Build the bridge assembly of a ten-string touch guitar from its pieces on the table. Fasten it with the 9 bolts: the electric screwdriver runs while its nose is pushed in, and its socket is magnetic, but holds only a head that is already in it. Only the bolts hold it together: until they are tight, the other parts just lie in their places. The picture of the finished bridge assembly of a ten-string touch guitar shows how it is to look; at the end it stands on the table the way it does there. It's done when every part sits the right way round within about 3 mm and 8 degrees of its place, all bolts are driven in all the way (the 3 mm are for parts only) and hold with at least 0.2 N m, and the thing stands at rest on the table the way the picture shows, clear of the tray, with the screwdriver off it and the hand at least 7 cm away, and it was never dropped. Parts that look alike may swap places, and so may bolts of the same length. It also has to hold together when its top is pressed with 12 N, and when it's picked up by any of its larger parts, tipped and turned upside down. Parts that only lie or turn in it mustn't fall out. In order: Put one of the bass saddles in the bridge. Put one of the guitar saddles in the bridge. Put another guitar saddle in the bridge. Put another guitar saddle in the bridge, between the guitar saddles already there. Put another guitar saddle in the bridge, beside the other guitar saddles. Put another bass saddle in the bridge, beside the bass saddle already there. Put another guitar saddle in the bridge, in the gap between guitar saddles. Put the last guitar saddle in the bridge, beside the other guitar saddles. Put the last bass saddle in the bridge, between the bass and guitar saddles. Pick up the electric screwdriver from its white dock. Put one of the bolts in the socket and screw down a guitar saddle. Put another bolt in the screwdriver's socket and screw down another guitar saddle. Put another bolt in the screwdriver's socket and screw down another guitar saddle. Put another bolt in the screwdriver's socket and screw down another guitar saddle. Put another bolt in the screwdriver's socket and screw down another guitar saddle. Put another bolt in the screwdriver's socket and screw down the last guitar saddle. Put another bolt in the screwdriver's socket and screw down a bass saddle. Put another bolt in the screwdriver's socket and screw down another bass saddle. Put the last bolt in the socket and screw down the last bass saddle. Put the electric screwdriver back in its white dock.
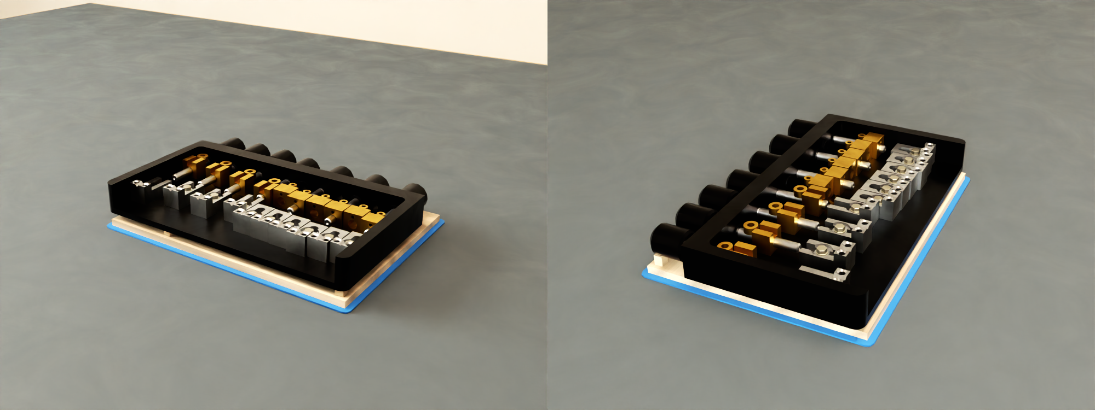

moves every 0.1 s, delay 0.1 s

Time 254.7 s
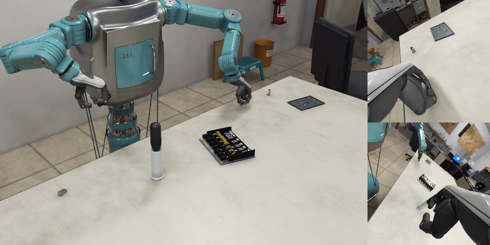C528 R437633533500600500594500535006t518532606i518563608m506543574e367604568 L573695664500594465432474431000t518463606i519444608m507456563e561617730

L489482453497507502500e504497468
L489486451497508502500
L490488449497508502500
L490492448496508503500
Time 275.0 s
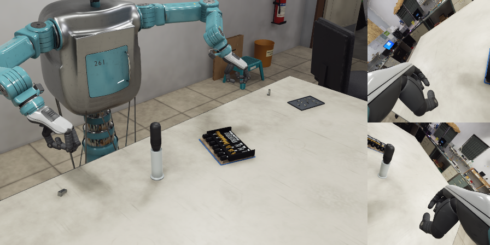C528 R423644484500600501591500458007t518532606i518563608m506544574e353607542 L562660644499600500401499515007t518468606i518437608m507456574e534601720

R473539503499532500500
R471540510499532500500
R472539514499532500500
R472536515500532499500
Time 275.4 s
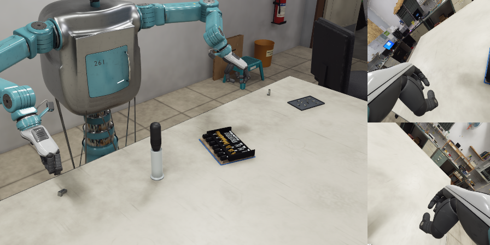C528 R412661485500600500562500421007t518532606i518563608m506544574e340609547 L562660644499600500401499515007t518468606i518437608m507456574e534601720

R472534517500532499500
R472534519500532500500
R473534521500532500500
R473533521500533500500
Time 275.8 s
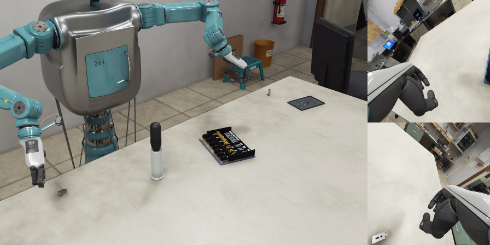C528 R400676493500600500520500402007t518532606i518563608m506544574e332610552 L562660644499600500401499515007t518468606i518437608m507456574e534601720

R473533522500533500500
R473534522500532500500
R476531520500528500500
R482524516500522500500
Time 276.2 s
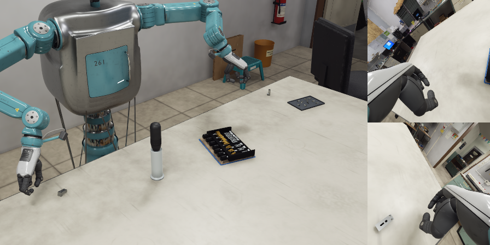C528 R389688501500600499478499402007t518532606i518563608m506544574e331614553 L562660644499600500401499515007t518468606i518437608m507456574e534601720

R489515511500514500500
R496507505
R499502501501502501500
hold
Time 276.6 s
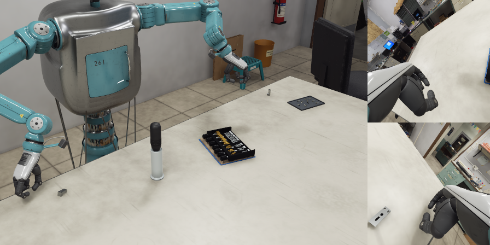C528 R384696506500600499457499410007t518532606i518563608m506544574e332617553 L562660644499600500401499515007t518468606i518437608m507456574e534601720

R500500499500500500500
R500500500
hold
hold
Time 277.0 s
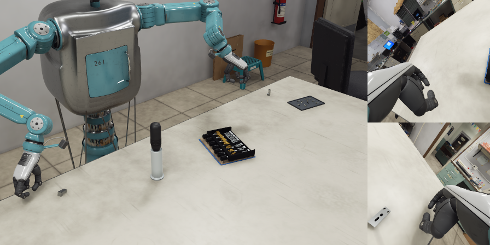C528 R384696506500600500457500410007t518532606i518563608m506544574e332617553 L562660644499600500401500515007t518468606i518437608m507456574e534601720

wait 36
R503500501499500497500t499495501i499504500
R509500503496500491500t499490500i499510499
R515500506493500485500t499490501i499510500
R521500508490500479500t499492501i499507500
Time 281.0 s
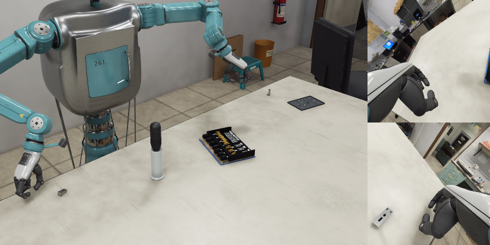C528 R386696506506600497457500410013t517528607i517566608m506544574e331616553 L562660644499600500401499515007t518468606i518437608m507456574e534601720

R525501508488501475500t499497500
R527502508487501473500e497502503
R528503508487500473500
R527504507487500473500
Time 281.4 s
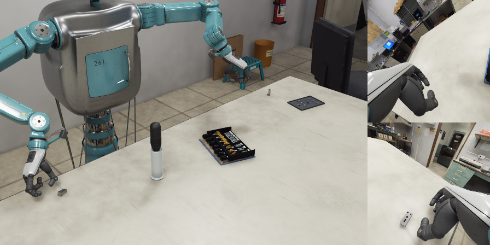C528 R397696509538590481456499410023t516521607i516573608m506544574e329617555 L562660644499600500401499515007t518468606i518437608m507456574e534601720

R521507507490500477500
R513510504495500486500
R506511501498500495500e503514502
R502508499
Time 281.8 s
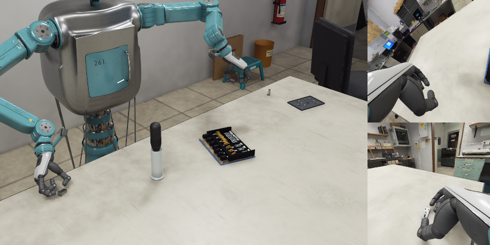C528 R406698511563571470456501410023t516521607i516573608m506544574e330623556 L562660644499600500401499515007t518468606i518437608m507456574e534601719

R500505499
hold
R500502500t501505500i501495500
Rt501510500i501490500
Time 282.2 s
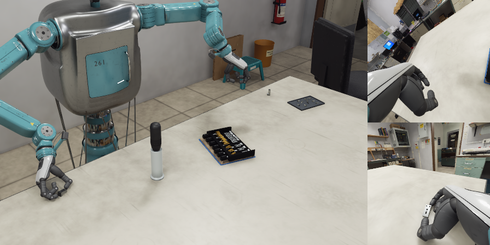C528 R407700511564570469456501410023t516521607i516573608m506544574e331625556 L562660644499600500401500515007t518468606i518437608m507456574e534601720

Rt500502499i500498499
Rt500504498i500497498m500500498
Rt500505498i501496497m500500497
Rm500500497
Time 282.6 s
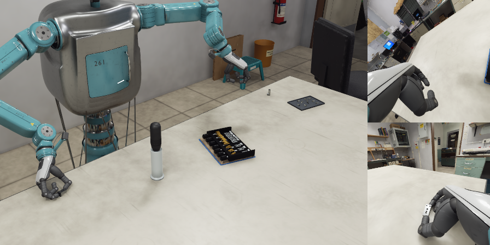C528 R407700511564571469456501410016t517525606i517569607m506544574e331625556 L562660644499600500401499515007t518468606i518437608m507456574e534601720

Rt501505499i501494498m500500497
Rt501505498i501493498m500500497
Rm500500497
Rt500506499m500500497
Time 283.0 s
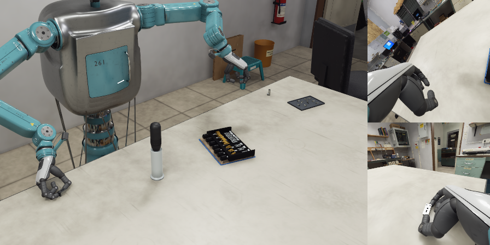C528 R407701511564571469456501410013t518528606i517568607m506544570e331625556 L562660644499600500401499515007t518468606i518437608m507456574e534601720

Rm500500497
Rm500500497
Rm500500497
Ri501493497m500500497
R500500500500500501500m500501498
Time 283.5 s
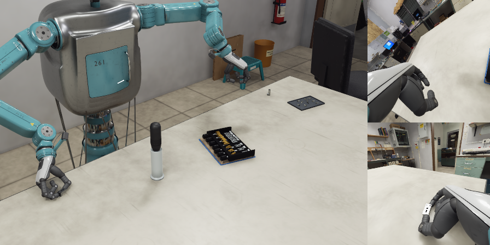C528 R407700511564571469456500410013t518528606i517568607m506544565e331625556 L562660644499600500401499515007t518468606i518437608m507456574e534601720

R501498500502500504500
R502496499505500509500t500506498m500501499
R502494498508500518500
R502495498512500525500
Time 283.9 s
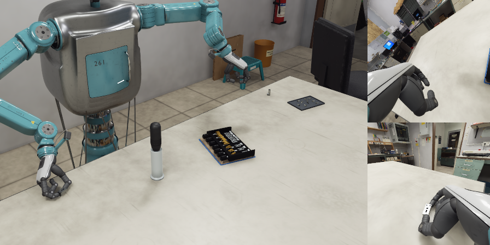C528 R407700510556578473456500410014t518528606i517567607m506545563e331625556 L562660644499600500401500515007t518468606i518437608m507456574e534601720

R503496499514500528500
R503497500514500529500
R503498500514500530500
R503499499514500530500
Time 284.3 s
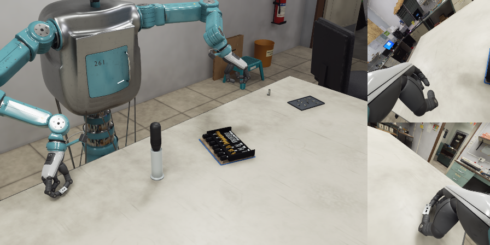C528 R407699511520597490456500410013t518528606i517567607m506545563e340625551 L562660644500600500401500515007t518468606i518437608m507456574e534601720

R503499499514500529500
R503500499514500529500e548506490
R504500498514500529500
R504500498514500529500
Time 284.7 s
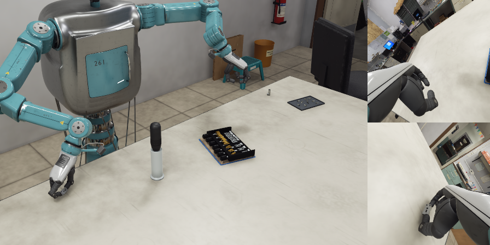C528 R406699511478597511456500410013t518528606i517567607m506545563e358629546 L562660644500600500401500515007t518468606i518437608m507456574e534601719

R503502499514499529500
R503503499513499528500
R502503499509500521500
R500503499505500512500t500504499i501495499
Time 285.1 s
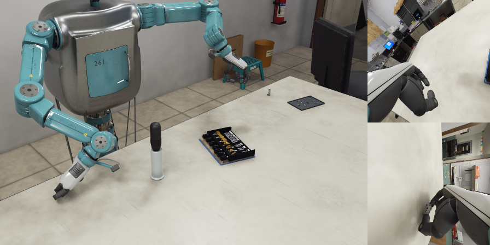C528 R407699511442576528456500410013t518528606i517567607m506545563e381632546 L562660644500600500401500515007t518468606i518437608m507456574e534601719

R499503499502500505500t500501500i500498500
Rt500499500i500501500
Rt500499500i500502500
R499502500t500498500i500502500
